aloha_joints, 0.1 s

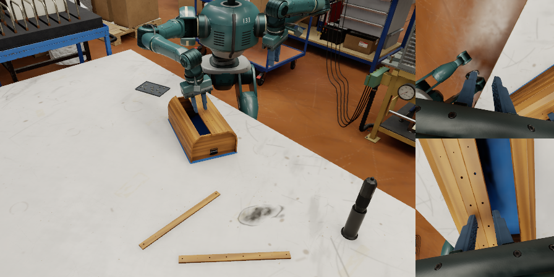R joints 101 33 -97 70 -73 89 21, 560 -182 892, -4 16 -99, 26 -95 -17, 27. L joints 125 19 -106 75 -56 105 99, 469 111 1038, -11 11 -99, 72 -68 -16, 27. Torso joints 260. Base. Camera 1679 -259 1586, -80 8 -60, 9 100 1
[2.182, 0.338, -1.848, 1.301, -0.978, 1.831, 1.727, 0.25, 1.757, 0.568, -1.691, 1.216, -1.267, 1.551, 0.371, 0.25, 0.260, 0.000, 0.000, 0.000]

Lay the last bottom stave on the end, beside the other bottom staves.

[2.182, 0.341, -1.846, 1.306, -0.981, 1.831, 1.716, 0.25, 1.759, 0.567, -1.690, 1.215, -1.266, 1.553, 0.371, 0.25, 0.260, 0.000, 0.000, 0.000]
